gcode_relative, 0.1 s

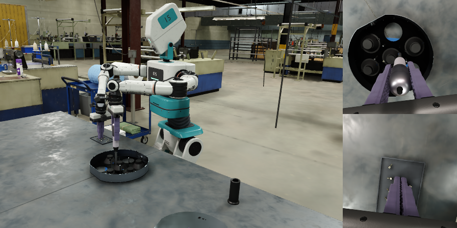R 461 -147 776, 3 -8 -100, -97 -26 0, 2. L 504 278 925, 1 1 -100, -9 -100 -1, 36. Base. Camera 932 1531 1409, -49 -83 -27, -86 50 3

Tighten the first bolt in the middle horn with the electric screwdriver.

T1 G91 G1 X0.0 Y0.0 Z0.0 A0.0 B0.0 C0.0 S4.8
T2 G91 G1 X-0.2 Y0.3 Z-1.2 A0.0 B0.0 C0.0 S0.4
